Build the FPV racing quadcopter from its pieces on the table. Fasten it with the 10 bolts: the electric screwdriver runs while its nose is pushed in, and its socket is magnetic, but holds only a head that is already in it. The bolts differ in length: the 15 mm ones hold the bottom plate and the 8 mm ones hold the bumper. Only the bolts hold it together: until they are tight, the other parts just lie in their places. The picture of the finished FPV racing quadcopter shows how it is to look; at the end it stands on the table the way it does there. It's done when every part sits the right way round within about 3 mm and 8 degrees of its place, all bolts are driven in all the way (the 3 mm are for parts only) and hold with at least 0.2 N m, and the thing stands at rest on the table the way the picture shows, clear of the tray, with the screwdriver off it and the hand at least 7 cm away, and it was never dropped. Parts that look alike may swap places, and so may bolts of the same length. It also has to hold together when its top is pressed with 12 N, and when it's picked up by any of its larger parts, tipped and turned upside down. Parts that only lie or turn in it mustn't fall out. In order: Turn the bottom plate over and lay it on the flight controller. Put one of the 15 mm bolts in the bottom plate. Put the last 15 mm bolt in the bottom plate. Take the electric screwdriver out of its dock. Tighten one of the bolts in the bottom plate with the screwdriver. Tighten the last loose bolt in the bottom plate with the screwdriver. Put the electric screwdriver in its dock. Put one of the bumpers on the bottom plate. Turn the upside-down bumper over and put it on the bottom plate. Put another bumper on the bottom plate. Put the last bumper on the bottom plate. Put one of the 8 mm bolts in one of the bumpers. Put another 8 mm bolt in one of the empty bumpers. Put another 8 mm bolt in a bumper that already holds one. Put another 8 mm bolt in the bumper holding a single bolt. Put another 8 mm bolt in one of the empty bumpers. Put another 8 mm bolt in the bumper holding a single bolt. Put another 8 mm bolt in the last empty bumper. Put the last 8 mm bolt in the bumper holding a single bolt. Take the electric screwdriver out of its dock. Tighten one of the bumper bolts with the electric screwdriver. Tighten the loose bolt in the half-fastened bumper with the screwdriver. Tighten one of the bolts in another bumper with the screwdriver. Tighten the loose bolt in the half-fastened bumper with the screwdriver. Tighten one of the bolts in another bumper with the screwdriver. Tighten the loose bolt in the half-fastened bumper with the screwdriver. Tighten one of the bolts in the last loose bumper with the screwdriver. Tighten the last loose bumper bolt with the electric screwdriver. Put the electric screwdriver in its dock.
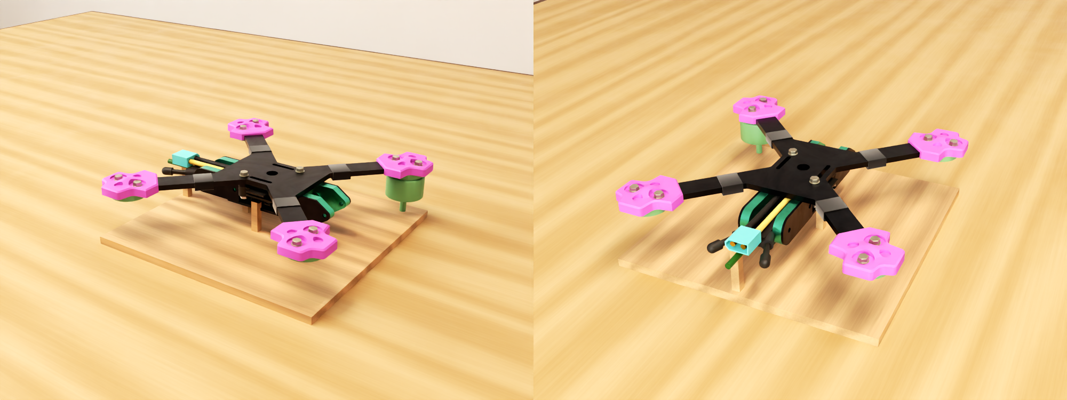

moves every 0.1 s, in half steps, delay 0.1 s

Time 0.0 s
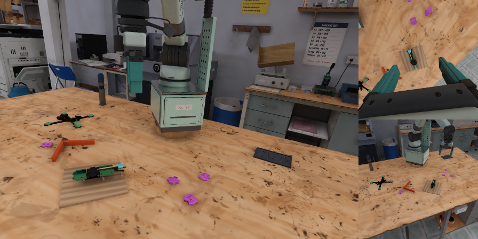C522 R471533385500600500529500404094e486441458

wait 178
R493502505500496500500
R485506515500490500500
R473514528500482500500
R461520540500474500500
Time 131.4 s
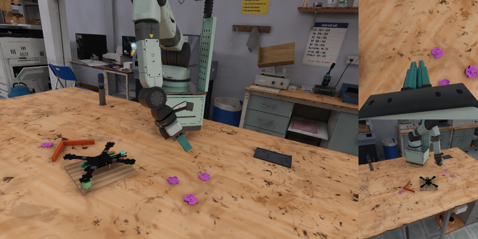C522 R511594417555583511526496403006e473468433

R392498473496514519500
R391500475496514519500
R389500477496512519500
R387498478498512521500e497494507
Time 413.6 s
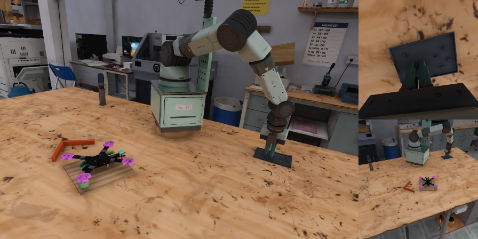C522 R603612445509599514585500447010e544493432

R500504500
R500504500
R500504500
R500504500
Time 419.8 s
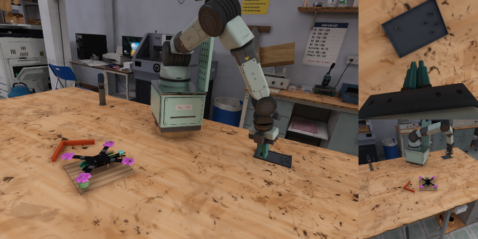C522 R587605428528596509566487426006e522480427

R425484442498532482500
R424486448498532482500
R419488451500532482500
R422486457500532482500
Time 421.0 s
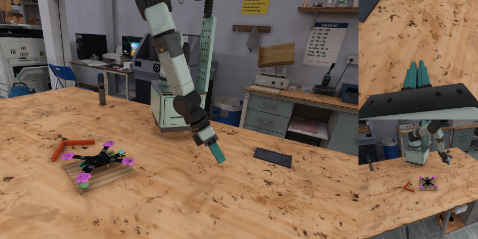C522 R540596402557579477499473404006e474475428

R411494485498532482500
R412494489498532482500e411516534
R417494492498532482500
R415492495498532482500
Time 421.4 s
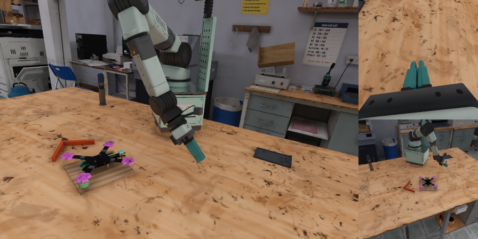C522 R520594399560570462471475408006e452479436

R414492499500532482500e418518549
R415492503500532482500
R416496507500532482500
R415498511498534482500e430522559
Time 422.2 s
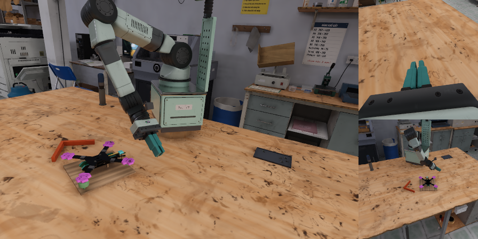C522 R487593402553555436429487430006e425486457

R428504527500530482500
R438504527501528484500e466518554
R450504524500524488500
R465502517498516492500
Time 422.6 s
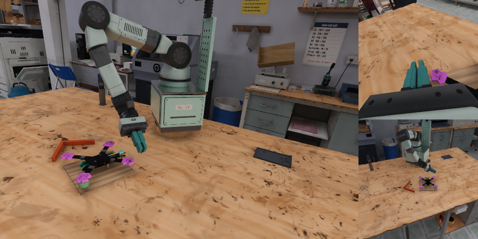C522 R471593408543548424414497449006e415491472

R477502509499508496500
R489502504500504498500
hold
hold
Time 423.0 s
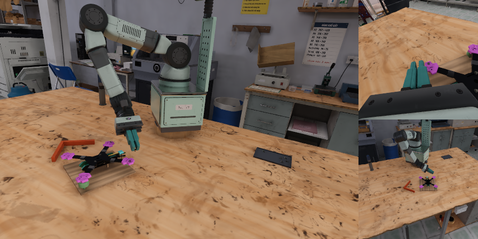C522 R466594410540547421411500455006e413492475

hold
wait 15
R499500496
R499500494
R496502493
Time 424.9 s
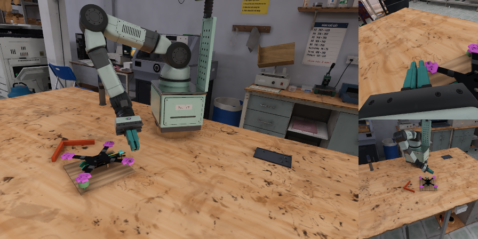C522 R466594410540547421411500455006e414492475

R494504491
R492504491
R492504491
R493504493
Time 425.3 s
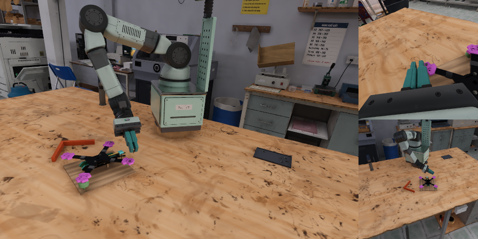C522 R465594408540547421411500455006e413493474

R492506491
R492506491
R492504491
R493504493
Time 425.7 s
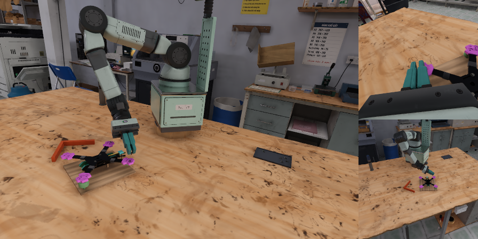C522 R464596406540547421411500455006e413494474

R490504492
R490504492
R492504491
R495504493
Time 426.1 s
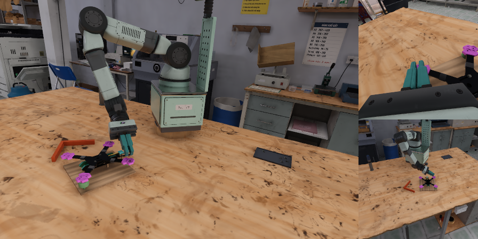C522 R462596405540547421411500455006e413495474

R495504493
R497506495
R499506496
R500504498
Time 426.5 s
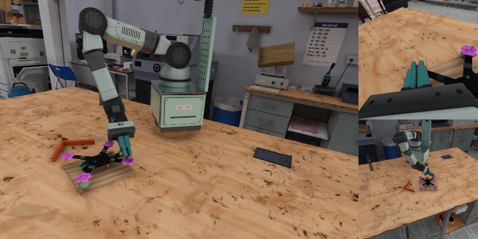C522 R461597403540547421411500455006e413496473

R498502500
R498504500
hold
R500504500
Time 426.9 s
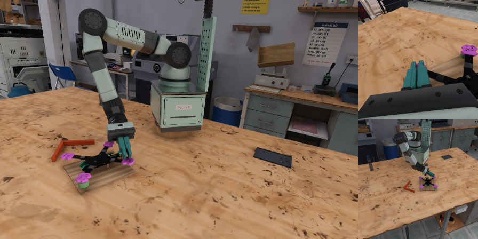C522 R461598403540547421411500455006e413496473

R500500500
hold
hold
hold
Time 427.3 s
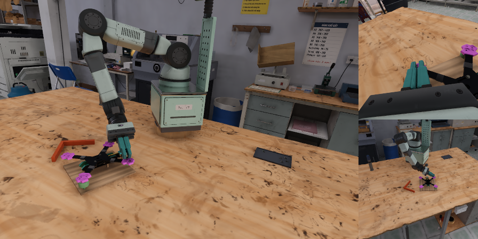C522 R461598403540547421411500455006e413496473

hold
hold
hold
hold
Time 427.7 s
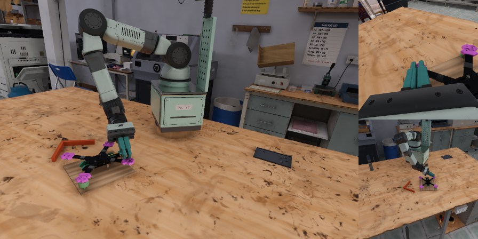C522 R461598403540547421411500455006e413496473

hold
hold
R500502498
hold
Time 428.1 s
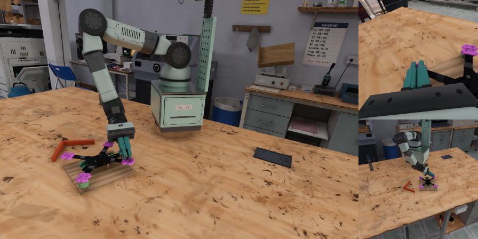C522 R461598403540547421411500455006e413496473

R502502498
hold
R504502499
R502502500
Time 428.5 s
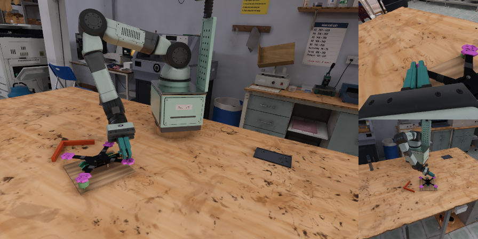C522 R461598403540547421411500455006e413497473

hold
R500502498
R497500496
hold
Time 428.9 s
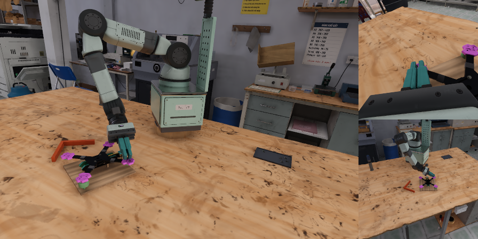C522 R461598403540547421411500455006e413497473

R500500498
R502500498
R502500498498500498500
R504500497493500495500
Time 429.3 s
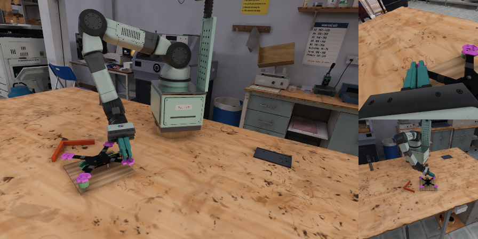C522 R461598403540547421411500455006e413497473

R502500500486500493500
R500502502480500490500
R498502502477500488500
R499502504475500489500
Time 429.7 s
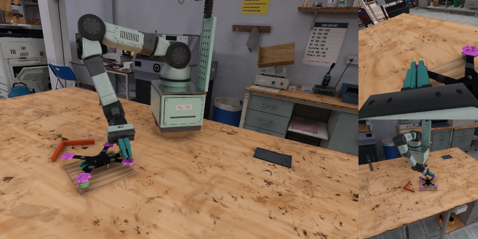C522 R461598403542536417411500455006e409505478

R499502504475500489500
R499502504477500488500
R497504505482500489500
R499504504488500492500
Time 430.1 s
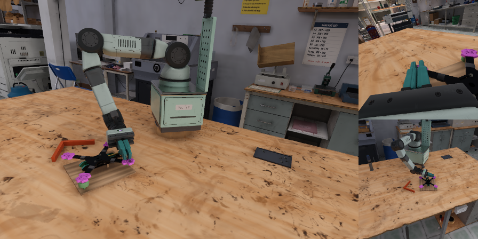C522 R461598404545518412411500455006e407517482

R498504502495500497500
hold
hold
hold
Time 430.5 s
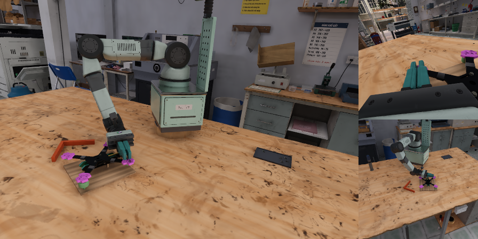C522 R460598404545512412411500454006e407519483

hold
hold
R498504500500500502514
R500502500500500502505
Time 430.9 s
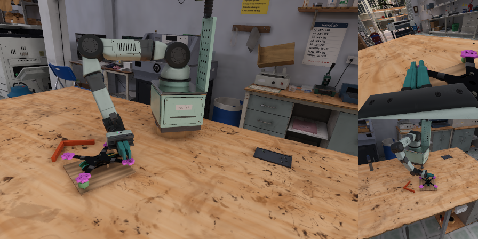C522 R460598404545512412411500454006e407519483

hold
hold
hold
hold
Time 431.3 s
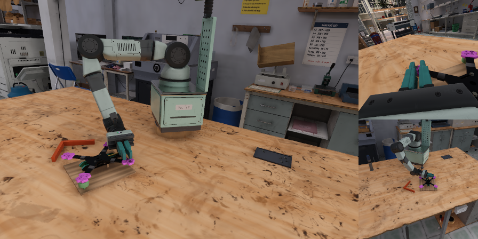C522 R461598404545512412411500454011e407519483

hold
hold
hold
hold
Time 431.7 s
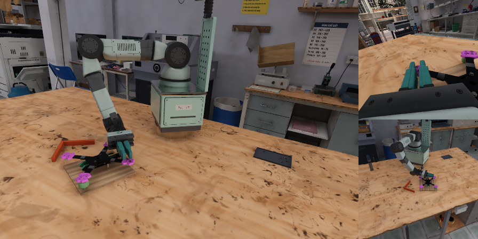C522 R460598404545512412411500454011e407519483

hold
hold
hold
hold
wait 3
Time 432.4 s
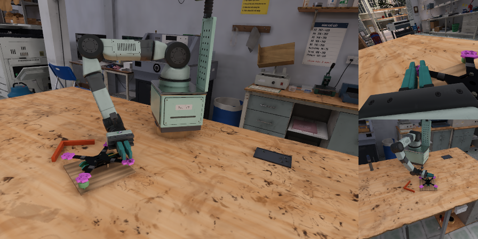C522 R460598404545512412411500454011e407519483

hold
hold
hold
hold
hold
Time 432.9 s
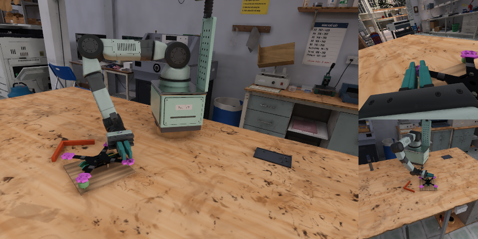C522 R460598404545512412411500454011e407519483

hold
hold
hold
hold
hold
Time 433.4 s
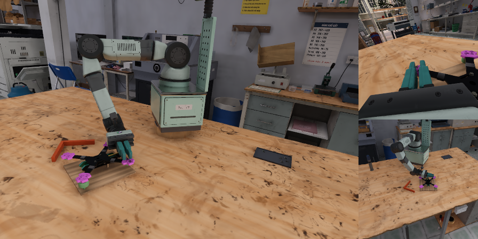C522 R460598404545512412411500454011e407519483

hold
hold
hold
hold
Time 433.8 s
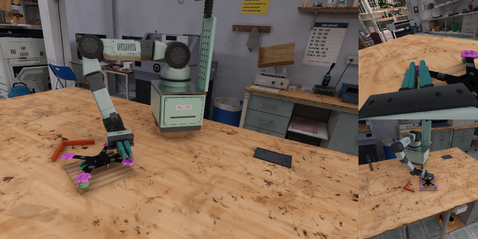C522 R460598404545512412411500454011e407519483

hold
hold
hold
hold
hold
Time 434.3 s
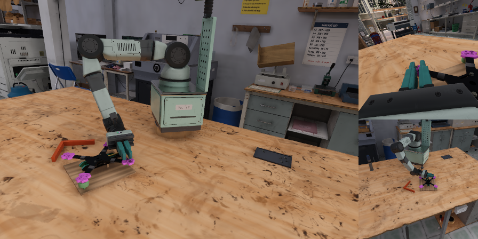C522 R460598404545512412411500454011e407519483

hold
hold
hold
hold
hold
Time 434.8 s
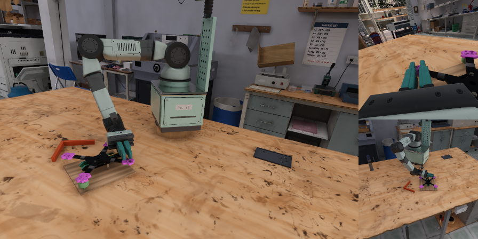C522 R460598404545512412411500454011e407519483

hold
hold
R500500500
R500496500
